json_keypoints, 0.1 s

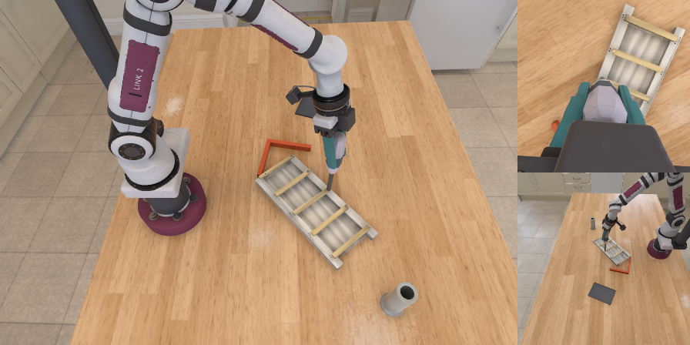R 408 37 926, 19 -14 -97, -57 -82 0, 33. Camera 282 -392 1489, -7 57 -82, 100 3 -6
{"arm": {"points": [385.0, 53.8, 1042.3, 423.4, 58.9, 925.6, 393.2, 15.3, 925.9]}}

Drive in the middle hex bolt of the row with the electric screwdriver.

{"arm": {"points": [385.2, 52.7, 1042.8, 417.7, 56.4, 925.4, 393.1, 21.1, 925.4]}}
